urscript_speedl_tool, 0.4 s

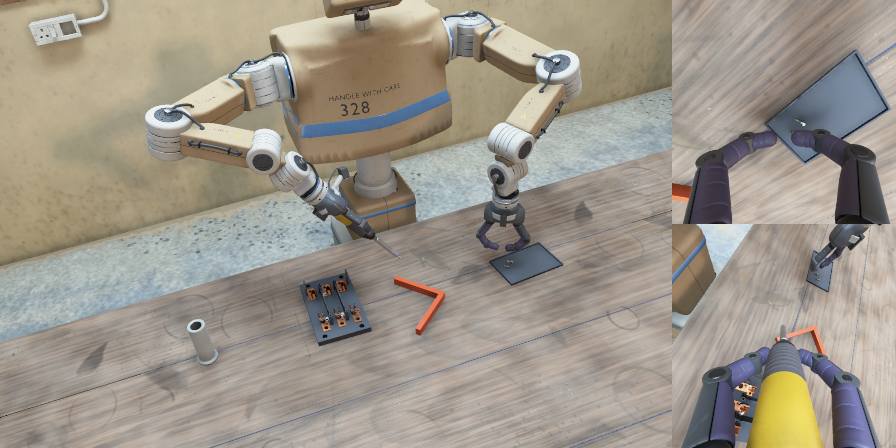R -37 848 1071, 60 80 8, 54 -32 -78, 26, tips 0 -22 146, 0 21 146. L 294 984 1111, 0 100 1, 96 0 -29, 14, tips 0 16 130, 0 -15 131. Base. Camera 1025, -7 61 79, 99 12 0

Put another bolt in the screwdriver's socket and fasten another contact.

speedl(in_tool([-0.031, -0.005, -0.106, 0.49, -0.48, -1.24]), a=5) # right
rq_move(233) # right
set_thumb([0.000, 0.000, 0.000]) # right
set_index([0.000, 0.000, 0.000]) # right
speedl(in_tool([-0.003, 0.048, 0.027, 0.00, 0.00, -0.89]), a=5) # left
rq_move(227) # left
set_thumb([0.000, 0.000, 0.000]) # left
set_index([0.000, 0.000, 0.000]) # left
set_base([0.000, 0.000, 0.000])
